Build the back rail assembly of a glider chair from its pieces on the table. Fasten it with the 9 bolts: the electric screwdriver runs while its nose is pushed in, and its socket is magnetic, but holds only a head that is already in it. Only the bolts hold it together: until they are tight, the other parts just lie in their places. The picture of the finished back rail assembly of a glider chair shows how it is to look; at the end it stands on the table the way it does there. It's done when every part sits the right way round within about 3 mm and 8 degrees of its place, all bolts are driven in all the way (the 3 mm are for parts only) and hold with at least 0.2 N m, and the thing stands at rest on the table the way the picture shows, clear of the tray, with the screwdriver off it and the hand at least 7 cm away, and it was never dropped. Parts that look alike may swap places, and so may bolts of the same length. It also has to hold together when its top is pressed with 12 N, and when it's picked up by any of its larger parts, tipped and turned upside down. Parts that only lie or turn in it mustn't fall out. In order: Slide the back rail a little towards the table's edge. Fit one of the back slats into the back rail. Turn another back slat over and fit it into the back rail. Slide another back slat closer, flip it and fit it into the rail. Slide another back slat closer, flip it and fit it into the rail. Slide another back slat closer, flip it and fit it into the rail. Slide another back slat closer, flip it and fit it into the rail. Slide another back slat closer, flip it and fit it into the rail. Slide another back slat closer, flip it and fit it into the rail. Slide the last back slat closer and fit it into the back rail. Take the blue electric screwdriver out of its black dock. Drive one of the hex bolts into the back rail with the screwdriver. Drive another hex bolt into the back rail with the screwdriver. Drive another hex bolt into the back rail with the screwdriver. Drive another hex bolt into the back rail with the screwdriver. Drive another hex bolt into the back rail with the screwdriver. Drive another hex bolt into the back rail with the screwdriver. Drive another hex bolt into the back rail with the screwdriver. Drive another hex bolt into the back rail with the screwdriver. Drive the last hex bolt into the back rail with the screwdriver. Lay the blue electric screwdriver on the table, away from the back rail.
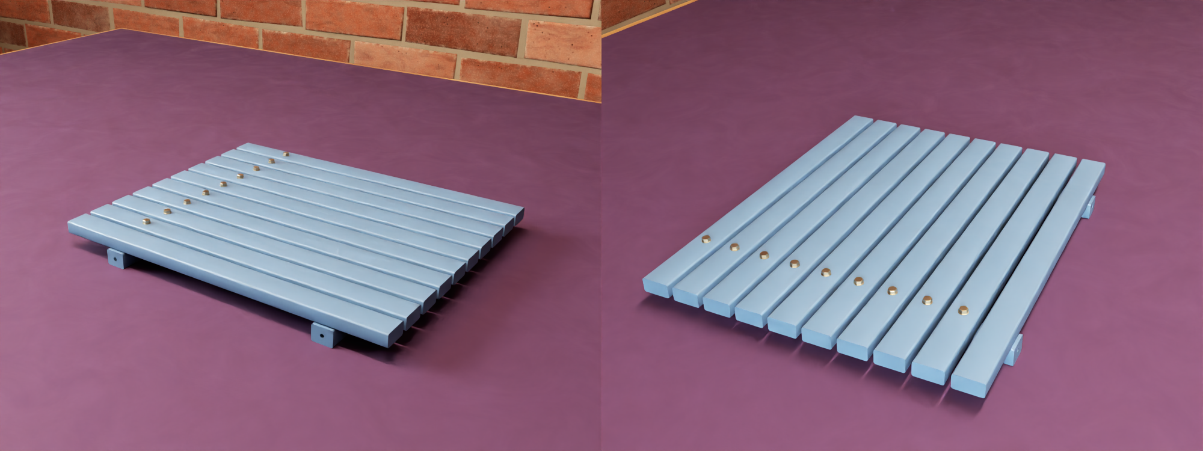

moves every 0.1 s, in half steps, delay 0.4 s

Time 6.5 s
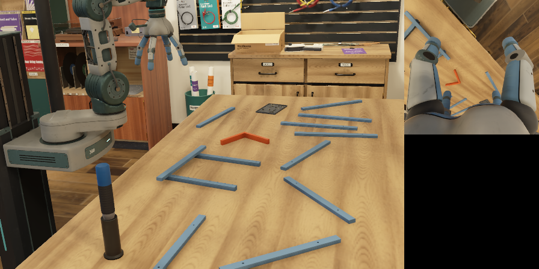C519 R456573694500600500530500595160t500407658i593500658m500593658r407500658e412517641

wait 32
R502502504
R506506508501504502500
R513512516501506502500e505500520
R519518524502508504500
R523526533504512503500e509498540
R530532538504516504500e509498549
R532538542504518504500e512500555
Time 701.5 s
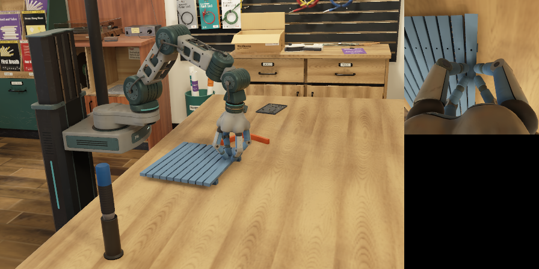C519 R516644632492599507533510406022t500479656i520500656m500520656r479500656e471551670

Rt500501500i497500499m500497499r502500499
Ri499500500m500499500r501500500
Rt500499500r499500500
Rt500499500i501500500m500501500
R500500500r499500500
Rt500498501i502500501m500502501r498500501
Rt500495501i506500501m500506501r495500501
Rt500493501i508500501m500508501r493500501
Ri508500501m500508501
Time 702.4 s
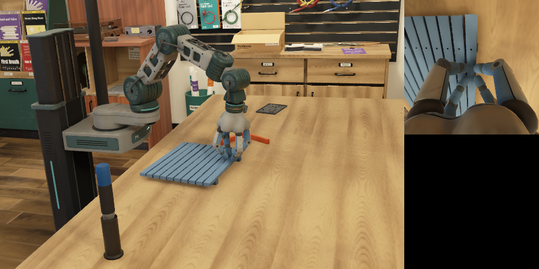C519 R516644632492599507533510406023t500478656i520500656m500520656r478500656e471551670

Rr496500501
Rt500497500i504500500m500504500r496500500
Rt500497500
R500498500t500497500i503500500m500503500r497500500
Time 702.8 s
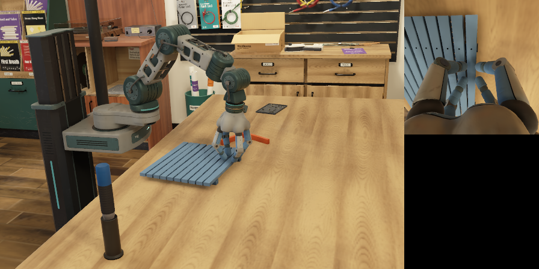C519 R516644632492599507533510406034t500473657i526500657m500526657r473500657e471551670

R500496500
R500494500t500498500i503500500m500502500r498500500
R500490500i502500500
R498484501t500498500i502500500m500502500r497500500
R498478501499500498500
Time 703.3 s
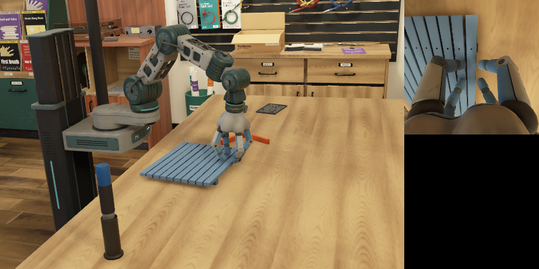C519 R516644632492599507533510406044t500468657i531500657m500532657r469500657e471551670

R496474501497500497500t500497500i502500500m500503500r497500500
R494468500496500495500t500498500i502500500
R494462500494500495500t500497500i503500500m500503500r497500500
R494458500494500494500
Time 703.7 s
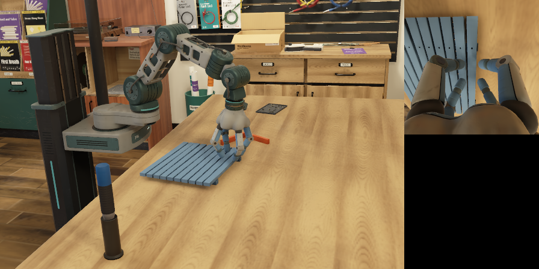C519 R516641632492599507533509406048t500466657i534500657m500533657r466500657e470550671

R494458502494500494500t500498500i503500500m500503500r497500500
R494462500494500495500m500502500
R494468500497500497500t500499500r499500500
R497480499497500497500
